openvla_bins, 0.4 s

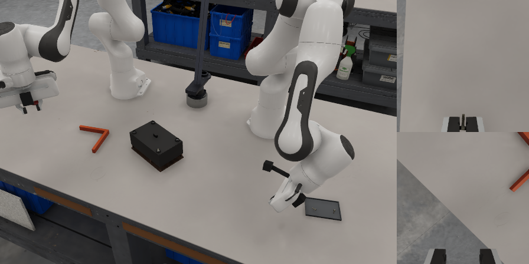R -562 -79 1179, 0 78 63, 90 -27 34, 33. L 233 211 1083, -59 61 52, 45 -29 84, 6. Camera 1697, 1 -78 -63

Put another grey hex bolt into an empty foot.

128 128 128 128 128 128 104 57 111 126 97 168 141 0
